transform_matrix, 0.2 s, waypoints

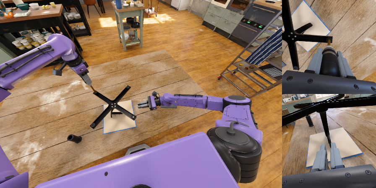R 429 -93 127, 17 94 -28, 98 -18 0, 13. L 574 190 334, 0 0 -100, 82 57 0, 34. Base. Camera 119 -19 753, 54 -15 -83, -27 -96 0
right matrix: 0.050 0.984 0.171 0.429 0.278 -0.178 0.944 -0.093 0.959 0.001 -0.282 0.127; gripper: 0.013
left matrix: -0.571 0.821 0.003 0.574 0.821 0.571 -0.002 0.190 -0.004 0.001 -1.000 0.334; gripper: 0.034
base: 0.000 0.000 0.000

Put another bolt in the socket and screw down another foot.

right matrix: 0.048 0.984 0.171 0.429 0.275 -0.178 0.945 -0.093 0.960 0.002 -0.279 0.127
left matrix: -0.571 0.821 0.004 0.574 0.821 0.571 -0.002 0.190 -0.004 0.002 -1.000 0.331; gripper: 0.000
